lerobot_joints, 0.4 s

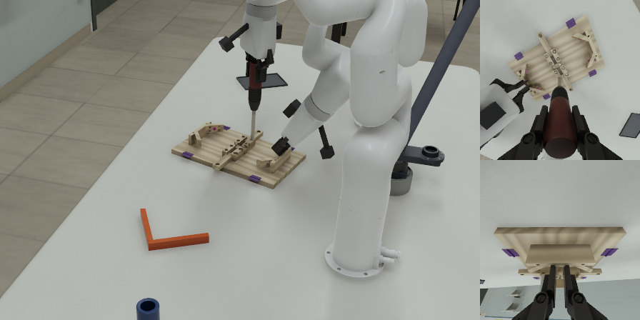R joints 35 7 36 141 -56 47 -48, 280 10 75, 53 -16 -84, 29 96 1, 11. L joints 14 7 40 109 -6 65 100, 374 -62 237, 3 0 -100, 69 -72 2, 34. Camera 65 1464 896, 19 -84 -51, -97 -24 4
{"right_j1.pos": 34.7, "right_j2.pos": 7.0, "right_j3.pos": 35.9, "right_j4.pos": 141.4, "right_j5.pos": -56.1, "right_j6.pos": 46.8, "right_j7.pos": -47.7, "right_grip.pos": 13, "left_j1.pos": 13.6, "left_j2.pos": 6.8, "left_j3.pos": 40.0, "left_j4.pos": 109.3, "left_j5.pos": -6.2, "left_j6.pos": 64.9, "left_j7.pos": 99.9, "left_grip.pos": 38}

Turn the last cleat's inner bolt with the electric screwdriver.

{"right_j1.pos": 34.6, "right_j2.pos": 8.0, "right_j3.pos": 35.5, "right_j4.pos": 141.9, "right_j5.pos": -57.5, "right_j6.pos": 46.2, "right_j7.pos": -46.4, "right_grip.pos": 13, "left_j1.pos": 13.7, "left_j2.pos": 6.7, "left_j3.pos": 40.1, "left_j4.pos": 107.8, "left_j5.pos": -5.9, "left_j6.pos": 66.6, "left_j7.pos": 99.7, "left_grip.pos": 0}
